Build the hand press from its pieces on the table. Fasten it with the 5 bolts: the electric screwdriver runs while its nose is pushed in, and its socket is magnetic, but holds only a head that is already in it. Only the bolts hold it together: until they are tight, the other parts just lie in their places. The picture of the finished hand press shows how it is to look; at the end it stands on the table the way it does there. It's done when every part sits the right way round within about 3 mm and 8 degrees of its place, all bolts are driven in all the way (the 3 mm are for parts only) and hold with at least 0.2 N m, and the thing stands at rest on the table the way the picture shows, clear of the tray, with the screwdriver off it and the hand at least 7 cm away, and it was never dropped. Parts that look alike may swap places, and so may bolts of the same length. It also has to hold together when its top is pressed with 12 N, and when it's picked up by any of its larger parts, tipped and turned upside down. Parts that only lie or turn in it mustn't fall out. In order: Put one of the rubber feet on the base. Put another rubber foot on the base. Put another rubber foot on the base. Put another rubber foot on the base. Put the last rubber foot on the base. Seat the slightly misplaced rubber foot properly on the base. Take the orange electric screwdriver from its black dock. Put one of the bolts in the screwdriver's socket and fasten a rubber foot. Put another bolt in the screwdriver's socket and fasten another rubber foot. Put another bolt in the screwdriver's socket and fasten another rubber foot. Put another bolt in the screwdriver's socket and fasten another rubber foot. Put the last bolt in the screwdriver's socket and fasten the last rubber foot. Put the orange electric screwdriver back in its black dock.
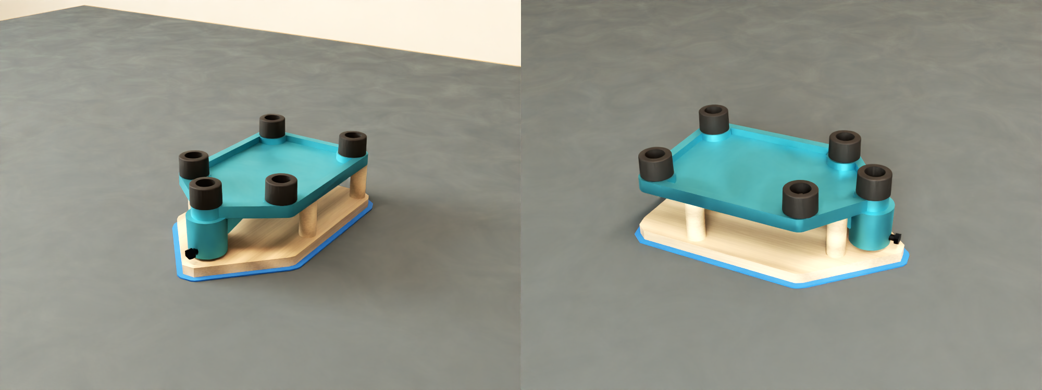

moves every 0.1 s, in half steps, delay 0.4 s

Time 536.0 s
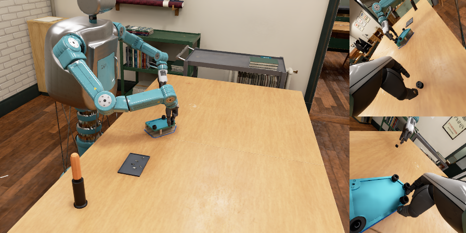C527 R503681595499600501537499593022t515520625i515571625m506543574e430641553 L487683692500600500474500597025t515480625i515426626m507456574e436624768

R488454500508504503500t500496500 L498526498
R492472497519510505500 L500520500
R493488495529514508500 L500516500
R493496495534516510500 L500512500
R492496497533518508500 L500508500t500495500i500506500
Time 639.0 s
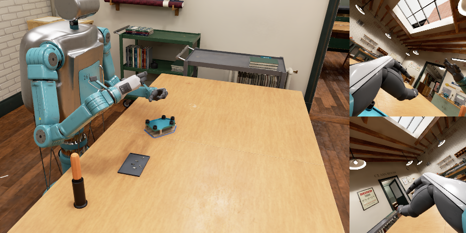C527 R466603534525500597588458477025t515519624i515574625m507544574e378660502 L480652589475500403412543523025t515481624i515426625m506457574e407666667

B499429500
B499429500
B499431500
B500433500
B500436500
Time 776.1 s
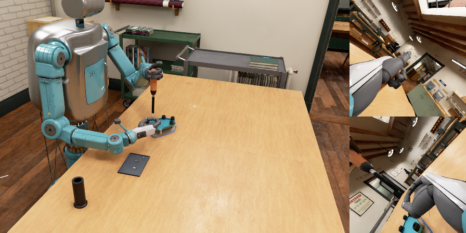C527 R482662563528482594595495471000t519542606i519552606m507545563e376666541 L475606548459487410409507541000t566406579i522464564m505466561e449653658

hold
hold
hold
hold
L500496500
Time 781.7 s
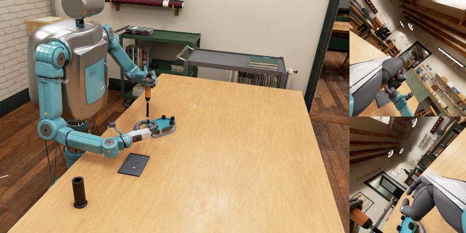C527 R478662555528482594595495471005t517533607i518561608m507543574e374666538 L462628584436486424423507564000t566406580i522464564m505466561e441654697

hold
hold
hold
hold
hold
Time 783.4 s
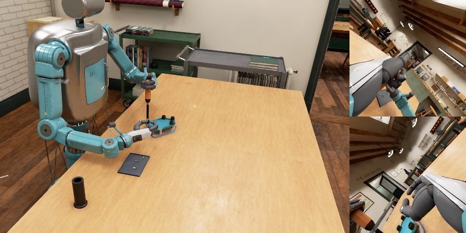C527 R478662555528482594595495471005t517533607i518561608m507543574e374666538 L462630584436486424423507564000t566406580i522464564m505466561e440655696

L500502500
L500504500
hold
L500502500
L500502500
L500504500
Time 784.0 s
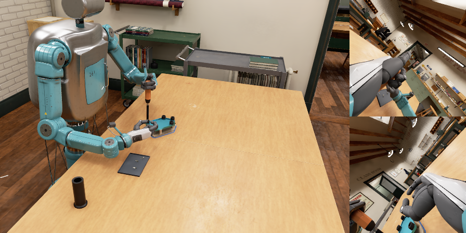C527 R478662555528482594595495471005t517533607i518561608m507543574e374666538 L462631584436486424423507564000t566406580i522464564m505466561e439656696

L500504500
hold
hold
hold
hold
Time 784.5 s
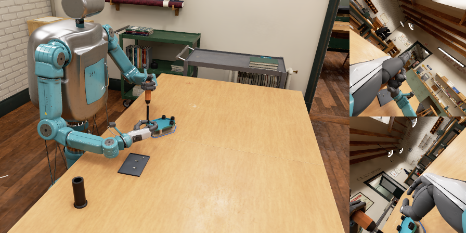C527 R478662555528482594595495471005t517533607i518561608m507543574e374666538 L462632583436486424423507564000t566406580i522464564m505466561e438656696

hold
L500500500e475518479
hold
hold
hold
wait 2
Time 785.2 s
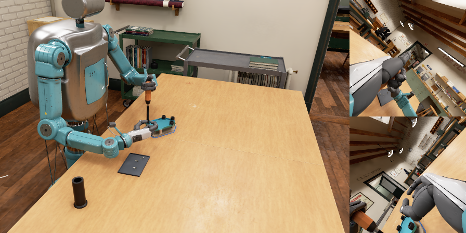C527 R478662555528482594595495471005t517533607i518561608m507543574e374666538 L462632583436486424423507564000t566406580i522464564m505467561e435659693

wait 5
L500500500
L500504500
L498508500
L498510500
L500510500
L500512500
hold
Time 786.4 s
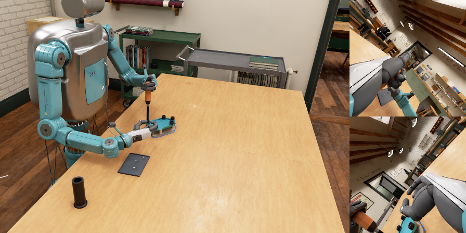C527 R478662555528482594595495471005t517533607i518561608m507543574e374666538 L462633583436486424423507564000t566406580i522464564m505467561e434659693

L500508500
L502508500
hold
L500508500
L500508500
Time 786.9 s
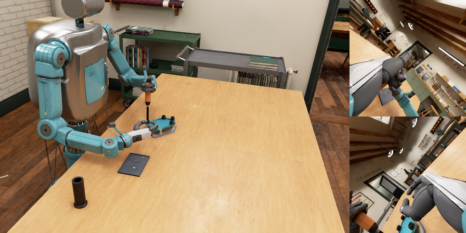C527 R478662555528482594595495471005t517533607i518561608m507543574e374665538 L462634583436488424423507564000t566406580i522464564m505466561e434659693

hold
hold
hold
hold
hold
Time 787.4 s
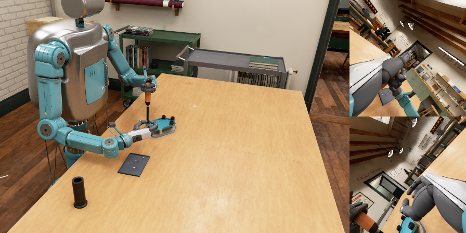C527 R478662555528482594595495471005t517533607i518561608m507543574e374666538 L462634583436488424423507564000t566406580i522464564m505467561e434659693

Le473518477
hold
L500508500
L500508500
hold
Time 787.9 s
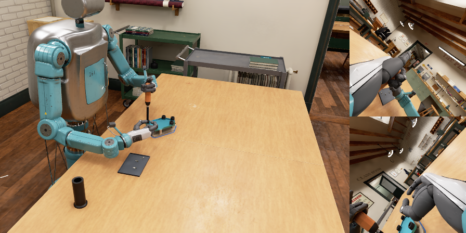C527 R478662555528482594595495471005t517533607i518561608m507543574e374666538 L462634583436488424423507564000t566406580i522464564m505467561e433660692

hold
L500508500
hold
hold
L502508500
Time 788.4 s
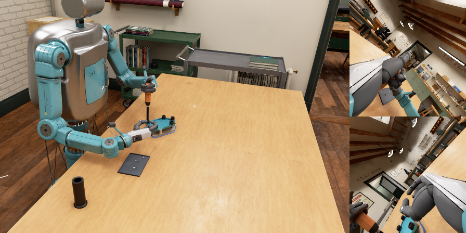C527 R478662555528482594595495471005t517533607i518561608m507543574e374666538 L462635583436488424423507564000t566406580i522464564m505467561e431661690

L502510500
hold
L500508500
hold
L500508500
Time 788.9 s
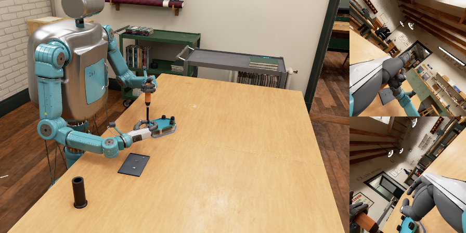C527 R478662555528482594595495471005t517533607i518561608m507543574e374666538 L462635583436488424423507564000t566406580i522464564m505467561e431661690

L500510500
hold
hold
hold
hold
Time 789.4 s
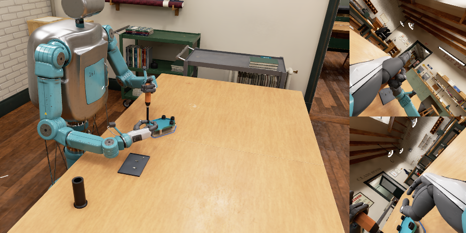C527 R478662555528482594595495471005t517533607i518561608m507543574e374666538 L462635583436488424423507564000t566406580i522464564m505467561e431661690

hold
hold
hold
hold
L500510500
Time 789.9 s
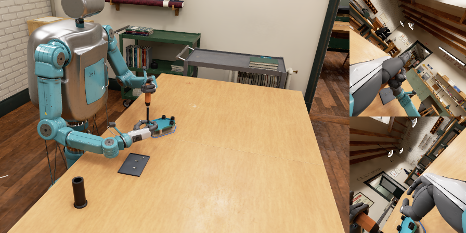C527 R478662555528482594595495471005t517533607i518561608m507543574e374666538 L462635583436488424423507564000t566406580i522464564m505467561e431661690

hold
L502508500
L502508500
hold
hold
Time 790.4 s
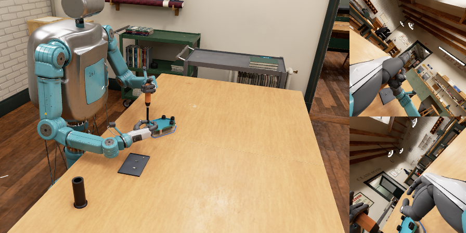C527 R478662555528482594595495471005t517533607i518561608m507543574e374666538 L462635583436488424423507564000t566406580i522464564m505467561e431661690

hold
hold
hold
L500508500
hold
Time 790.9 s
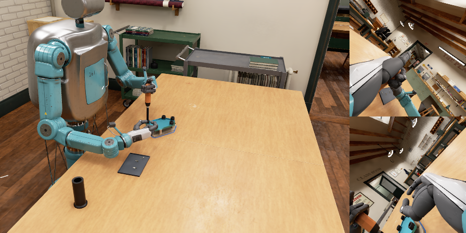C527 R478662555528482594595495471005t517533607i518561608m507543574e374666538 L462636583436488424423507564000t566406580i522464564m505467561e431661690

hold
hold
hold
hold
hold
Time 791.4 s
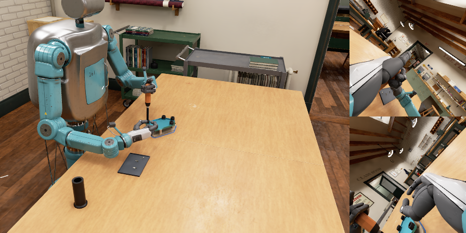C527 R478662555528482594595495471005t517533607i518561608m507543574e374666538 L462636583436488424423507563000t566406580i522464564m505466561e431661690

hold
hold
hold
hold
hold
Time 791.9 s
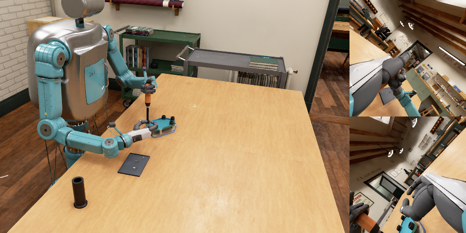C527 R478662555528482594595495471005t517533607i518561608m507543574e374666538 L462636583436488424423507564000t566406580i522464564m505466561e431661690

hold
hold
hold
hold
hold
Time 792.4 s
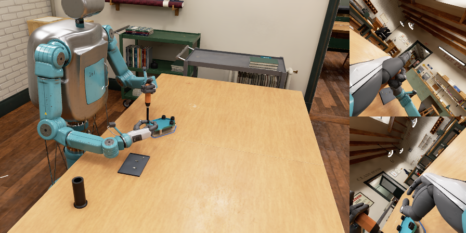C527 R478662555528482594595495471005t517533607i518561608m507543574e374666538 L462636583436488424423507564000t566406580i522464564m505466561e431661690

hold
hold
hold
hold
hold
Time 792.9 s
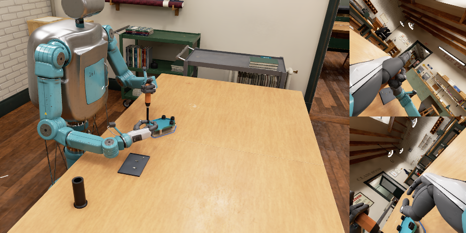C527 R478662555528482594595495471005t517533607i518561608m507543574e374666538 L462636583436488424423507564000t566406580i522464564m505466561e431661690

hold
hold
hold
hold
hold
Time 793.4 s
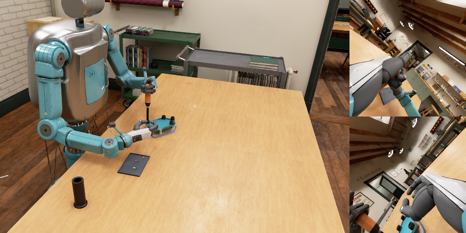C527 R478662555528482594595495471005t517533607i518561608m507543574e374666538 L462636583436488424423507564000t566406580i522464564m505466561e431661690

hold
hold
hold
hold
hold
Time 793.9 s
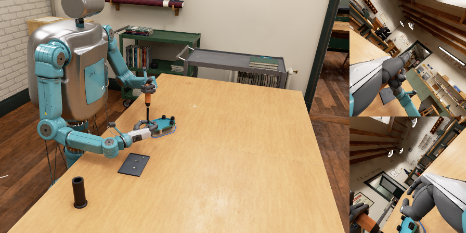C527 R478662555528482594595495471005t517533607i518561608m507543574e374666538 L462636583436488424423507564000t566406580i522464564m505466561e431661690

hold
hold
hold
hold
hold
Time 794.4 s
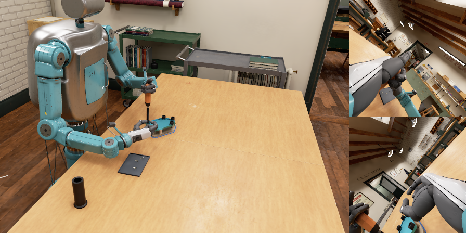C527 R478662555528482594595495471005t517533607i518561608m507543574e374666538 L462636583436488424423507564000t566406580i522464564m505466561e431661690

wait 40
Rt500499500i499501500
R499502496497502505500 L500504500
R497504490493506509500i500501500 L500500500
R492506483490510514500 L500492500
R489506479488514518500 L502484500
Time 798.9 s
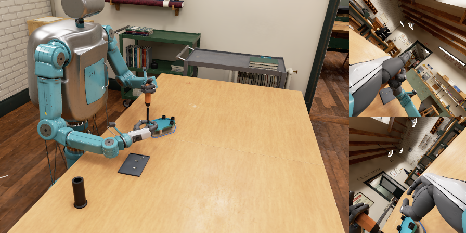C527 R478662555528482594595495471005t517533607i518561608m507543574e374666538 L462636583436488424423507564000t566406580i522464564m505466561e431661690

R489508475485518522500 L502472500
R486508474481520525500 L500460500
R484508472481520525500 L499452496
R486508472481520527500 L503442490
R486508474481520527500 L507430477502496500500
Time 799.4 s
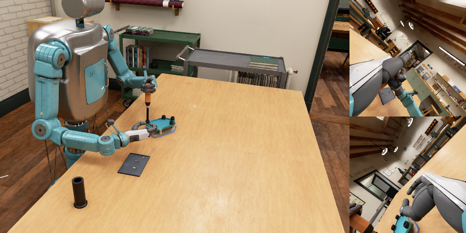C527 R477664551537494593593503463006t517532607i518563608m507543574e365663532 L462633583436487424423507564000t566406580i522464564m505467561e432661691

R486506474481520525500 L511422464502490500500
R486508474481520525500 L512416456500488500500
R488508471481520525500 L514414454500488500500
R490510469481520527500 L514412452502488500500
R490510469481522527500 L516412451502486500500
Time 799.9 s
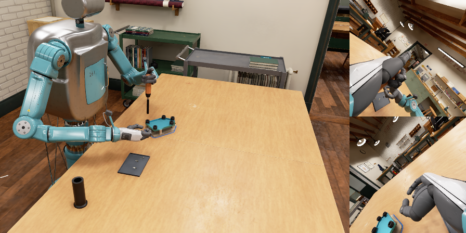C527 R473667544551520583582516445006t517532607i518563608m507543574e356655518 L463618580438487423422506562000t566406580i522464564m505467561e444655689

R490510471481522527500 L514422456502488500500e537474432
R488510471479520527500 L513434464500490500500e545462458
R488510473479520527500 L511452474500492500500e539462476
R490510473481520527500 L505466481e530468486
R490508473481520527500 L503480490502496500500
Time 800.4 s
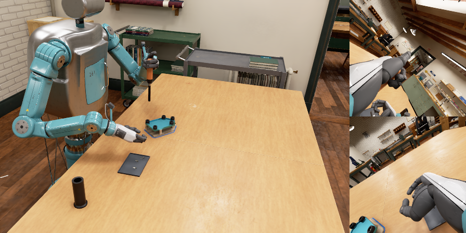C527 R471670536558545568566523428006t517532607i518563608m507543574e355659527 L467596567446487417416506554000t565405580i522464564m505467561e455650672

R491510475479520527500 L501492496
R491510475479520527500
R491512475481520527500
R490512473481520527500
R492510473481520527500e541500490
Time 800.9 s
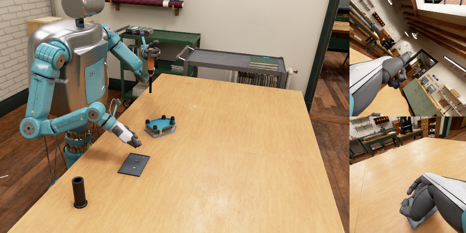C527 R468673527555569547546522414006t517532607i518563608m507543574e362662530 L469586562450487414413506549000t565405580i522464564m505467561e461643668

R493510475479520527500
R493510475479518527500
R493510477481520527500
R495508480481520527500
R496512482483518523500
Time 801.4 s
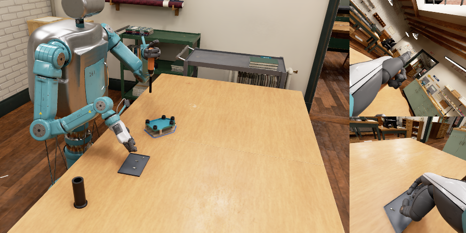C527 R465677520543587524524515404006t517532607i518563608m507543574e373663529 L469586562451487414413506549000t565405580i522464564m505467561e461644667

R496516482486514518500
R496526484492508513500
R497536490
R497536496
R498526498
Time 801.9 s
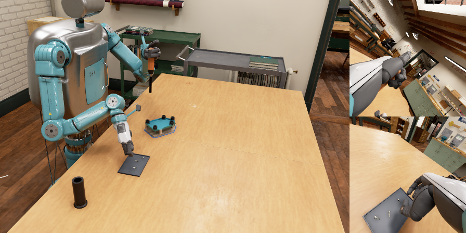C527 R462680513524597503505502400006t517532607i518563608m507543574e383662529 L469586562451487414413506549000t565405580i522464564m505467561e461644667

R500514500
hold
hold
hold
hold
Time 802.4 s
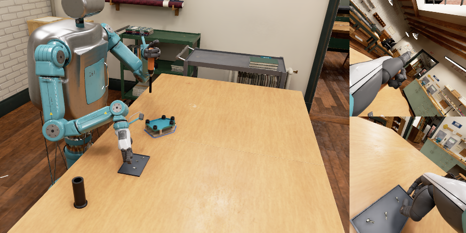C527 R462687511520598500503500400006t517532607i518563608m507543574e381663529 L469586562450487414413506549000t565405580i522464564m505467561e461644667

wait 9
R500502500500502500500t500501500i500499500
R502506500500504500500
R506510499500506500500
R508514499500508500500
R508516499500510500500
R508516499500512500500e515502506
R508516501500512500500
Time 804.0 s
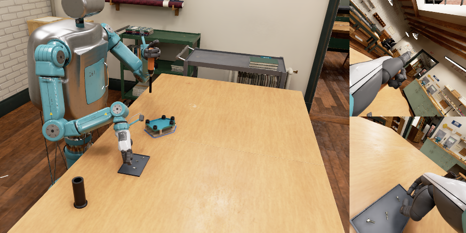C527 R462689511520598500501500400005t517532607i518562608m507543574e382663530 L469586562450487414413506549000t565405580i522464564m505467561e461644668

R506516499500510500500 L500498500
R504514499500508498500
R504512499
R502510500
R500508500
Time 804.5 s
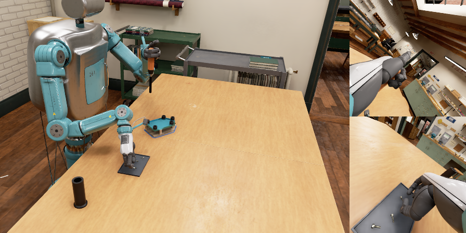C527 R464693511520598498491500400005t517533607i518562608m507543574e386664533 L469586562450487414413506549000t565405580i522464564m505467561e461644667

R500508500
R500506500
hold
hold
hold
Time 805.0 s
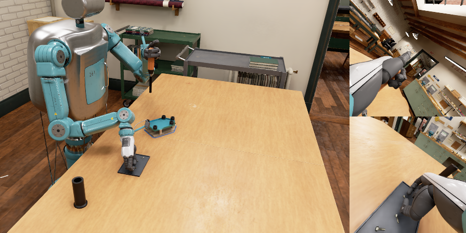C527 R465696511521598498489500401005t517533607i518562608m507543574e386664534 L469586562450487414413506549000t565405580i522464564m505467561e461644667

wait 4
R500502500
hold
R500504500
hold
hold
hold
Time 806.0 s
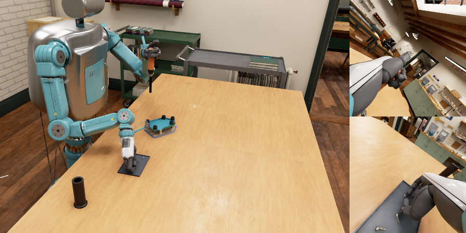C527 R465697511521598498489500401005t517533607i518562608m507543574e385664534 L469586562450487414413506549000t565405580i522464564m505467561e461644667

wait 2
Rt501500500
hold
Re501510536
hold
R498502502t500500499i500498499
R498498500t500503498i501496498m500500499
R500500500t500505498i501495498m500500497
R500506500t500505498i501495498
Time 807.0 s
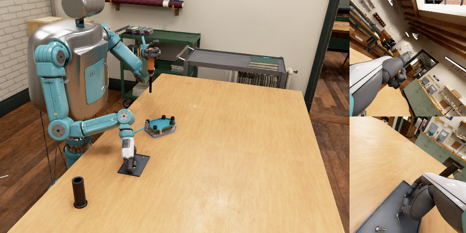C527 R465697511521598498489500401005t518533606i518562608m507543574e386665538 L469586562450487414413506549000t565405580i522464564m505467561e461644667

Rt500503499i500498499m500500497
R500502500t500502499i500498499m500500497
Rt500502500i500498500m500500497
R500502500t500502500m500500497
R500502500t500502500i500498500m500500497
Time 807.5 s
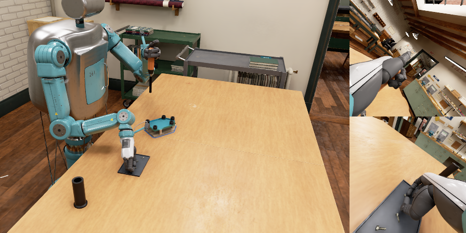C527 R465697511521598498489500401000t518538604i519556606m507543571e385665539 L469586562450487414413506549000t565405580i522464564m505467561e461644667

Rt500500501i500500501m500500497
R500504500
Rt500499501i500501501m500501499
Rt500501500i500499500m500501501
Rt500503500i500498500m500501500
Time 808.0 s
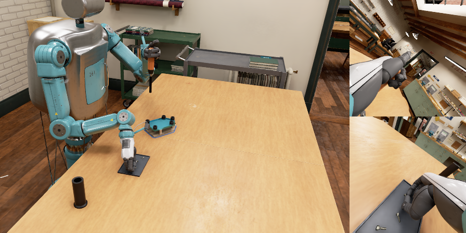C527 R465698511521598498489500401000t518540604i519554605m507544567e385665539 L469586562450487414413506549000t565405580i522464564m505467561e461644667

R500502500m500501498
Ri500497499
R500504500t500503499
Ri501496499m500500499
hold
